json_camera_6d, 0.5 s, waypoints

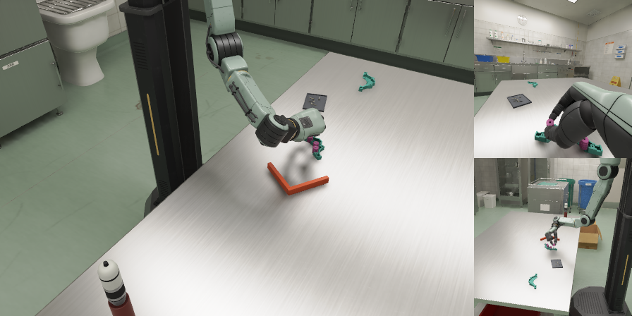R 215 -96 1280, 8 19 98, 91 -41 1, 3, tips 19 41 148, 21 73 149, 9 54 76, -13 51 67. Base. Camera 1542, -1 -78 -63
{"arm": {"position": [0.215, -0.096, 1.280], "rotation": [-0.402, -0.893, 0.204, 0.912, -0.409, 0.006], "gripper": 0.003, "thumb": [0.019, 0.041, 0.148], "index": [0.021, 0.073, 0.149], "middle": [0.009, 0.054, 0.076], "ring": [-0.013, 0.051, 0.067]}, "base": [0.000, 0.000, 0.000]}

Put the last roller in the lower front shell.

{"arm": {"position": [0.214, -0.092, 1.283], "rotation": [-0.412, -0.893, 0.178, 0.908, -0.418, 0.007], "gripper": 0.000, "thumb": [0.020, 0.049, 0.146], "index": [0.022, 0.066, 0.147], "middle": [0.009, 0.054, 0.076], "ring": [-0.013, 0.051, 0.068]}, "base": [0.000, 0.000, 0.000]}
